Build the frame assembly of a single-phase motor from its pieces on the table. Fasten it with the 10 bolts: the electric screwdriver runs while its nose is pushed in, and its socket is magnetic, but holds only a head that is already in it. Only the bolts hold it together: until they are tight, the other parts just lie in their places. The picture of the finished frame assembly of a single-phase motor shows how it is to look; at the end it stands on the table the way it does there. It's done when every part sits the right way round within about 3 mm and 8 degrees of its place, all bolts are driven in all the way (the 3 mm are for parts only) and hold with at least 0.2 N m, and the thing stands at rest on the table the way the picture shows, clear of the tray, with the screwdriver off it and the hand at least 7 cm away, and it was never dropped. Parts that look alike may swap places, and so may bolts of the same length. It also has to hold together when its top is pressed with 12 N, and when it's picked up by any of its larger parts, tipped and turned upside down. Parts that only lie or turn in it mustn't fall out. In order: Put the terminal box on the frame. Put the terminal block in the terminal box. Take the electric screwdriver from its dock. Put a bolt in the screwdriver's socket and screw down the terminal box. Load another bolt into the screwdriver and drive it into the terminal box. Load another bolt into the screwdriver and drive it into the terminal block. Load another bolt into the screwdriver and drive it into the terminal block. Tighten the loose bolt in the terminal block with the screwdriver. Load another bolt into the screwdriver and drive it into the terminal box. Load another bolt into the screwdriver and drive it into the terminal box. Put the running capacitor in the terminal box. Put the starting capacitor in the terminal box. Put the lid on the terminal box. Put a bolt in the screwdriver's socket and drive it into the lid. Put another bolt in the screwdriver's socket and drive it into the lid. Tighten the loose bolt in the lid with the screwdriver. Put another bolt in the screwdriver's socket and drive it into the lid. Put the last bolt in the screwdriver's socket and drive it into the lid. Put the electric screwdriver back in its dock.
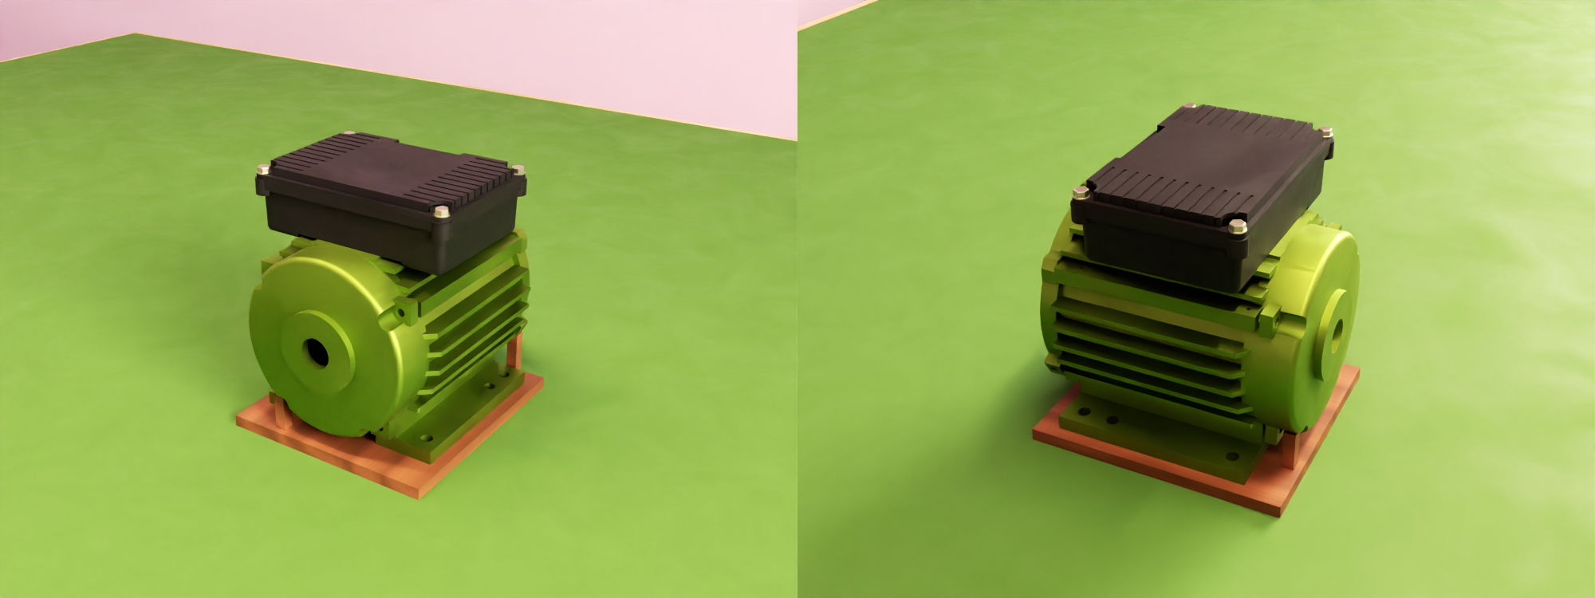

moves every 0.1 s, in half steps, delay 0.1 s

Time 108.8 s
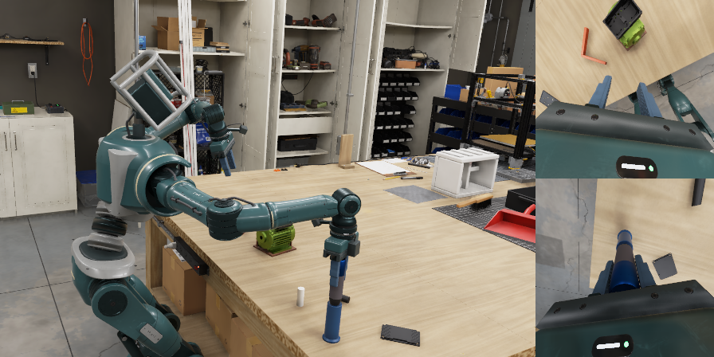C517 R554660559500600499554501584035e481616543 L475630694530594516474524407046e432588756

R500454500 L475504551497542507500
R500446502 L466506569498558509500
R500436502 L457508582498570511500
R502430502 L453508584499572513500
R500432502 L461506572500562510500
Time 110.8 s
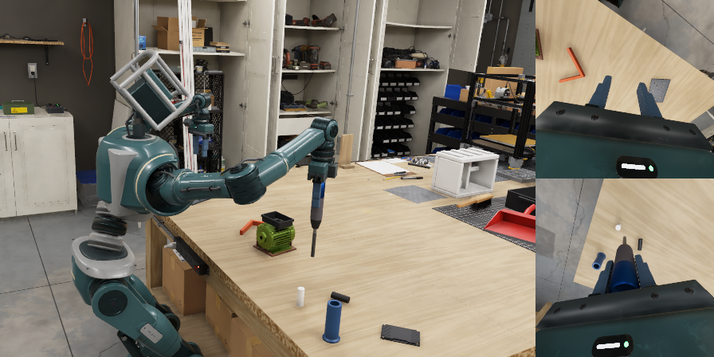C517 R540623613501600499529501596035e493594559 L437635768499600499435500576046e371610783

R472492611500484500500
R471494609500484500500 L498500502
R471492607502486500500e523466565
R468492606502486500500
R470490605502484500500
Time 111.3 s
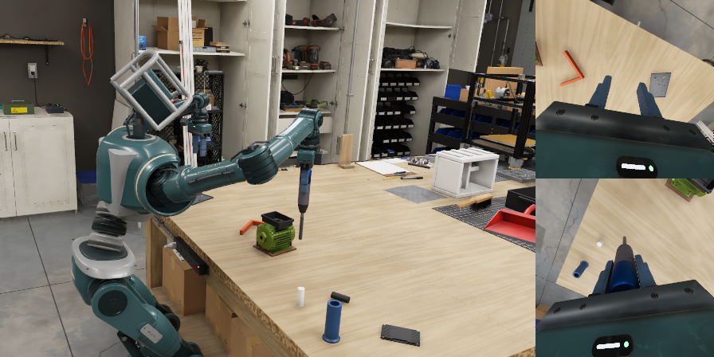C517 R532621642501600499516501599035e500585576 L437635769499600500437500578046e370610783

R472492605500484500500
R474492604500484500500e513474583
R472492605502484500500
R472490603502486500500
R470490605500486500500e500482592
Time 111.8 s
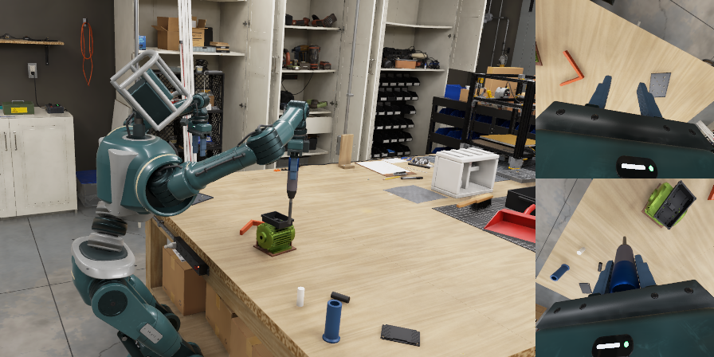C517 R525620669501600499502501600035e504579598 L437635769499600500437500578046e370610783

R469492607500484500500
R470492605502484500500
R475492598502486500500
R482490592500488500500
R488494572500490500500
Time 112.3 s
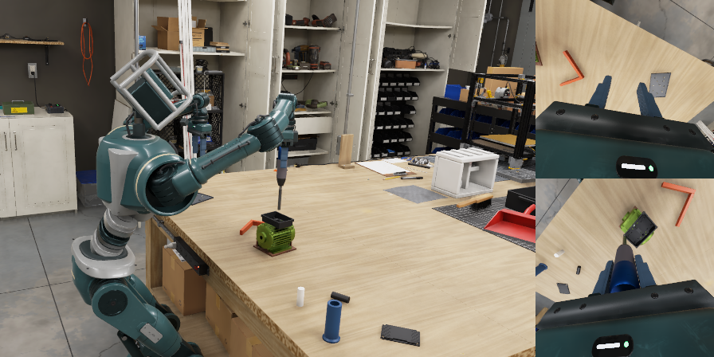C517 R518618695501600500489500599035e501578624 L437635769499600500437500578046e370610783

R491496551502492500500
R494496530e484498530
R496496517500498500500
R496496509500498498500
hold
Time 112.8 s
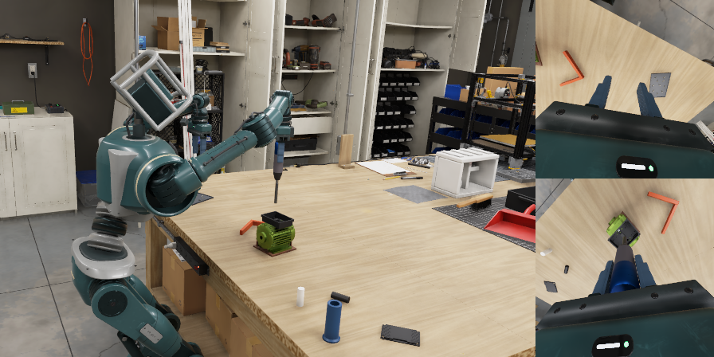C517 R516618705501600500484501599035e497578633 L437635769499600500437500578046e370611783

hold
hold
hold
R500496500 B500501500
B500505500
B500511500
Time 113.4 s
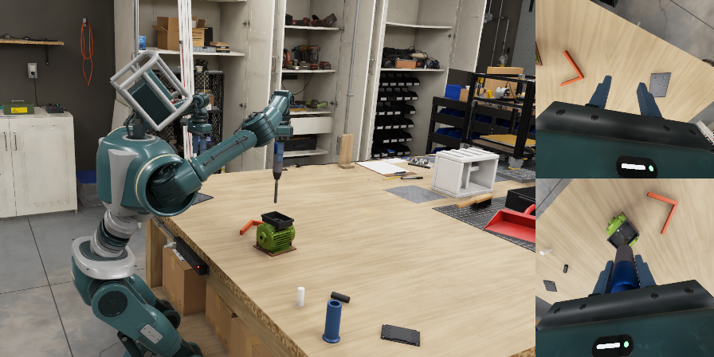C517 R515618706502600500484500599035e497578634 L436634770499600500437500578046e370610783

B500519500
B500525500
B500530500
R500498500 B500533500
B500534500
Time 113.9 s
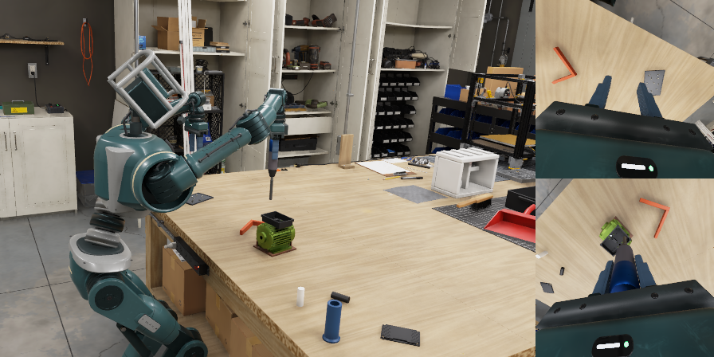C517 R510618716502600500484500599035e490578646 L431634780499600500437500578046e363610795

B500532500
B500531500
B500527500
B500521500
B500515500
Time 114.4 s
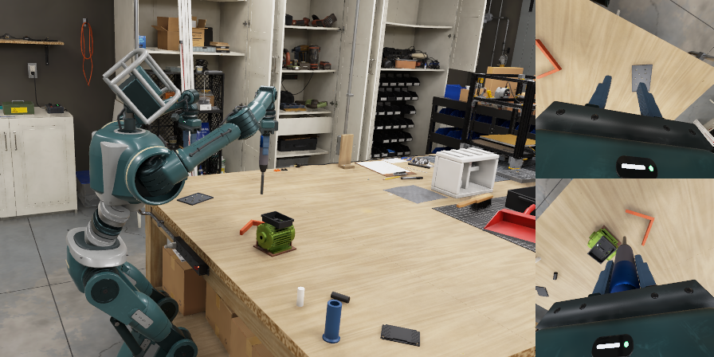C517 R502618731502600500484501599035e483578659 L422635795499600500437500578046e356611809

B500507500
hold
hold
hold
hold
